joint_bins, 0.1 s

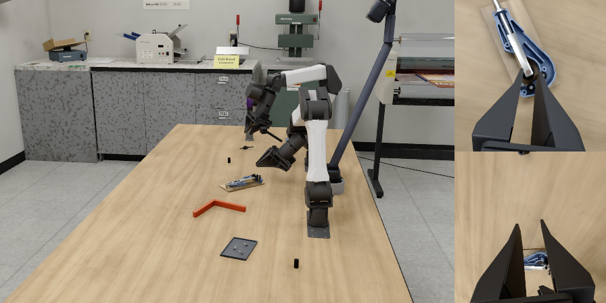R joints 24 -18 116 59 94 -95, 342 -237 159, 38 9 -92, -81 -44 -37, 24. L joints 78 18 109 45 132 -98, 280 -24 89, 68 4 -73, 11 -99 5, 17. Camera 153 1757 693, 13 -95 -30, -99 -14 0

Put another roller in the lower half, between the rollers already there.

130 145 126 122 145 129 80 121 121 128 132 120 130 73
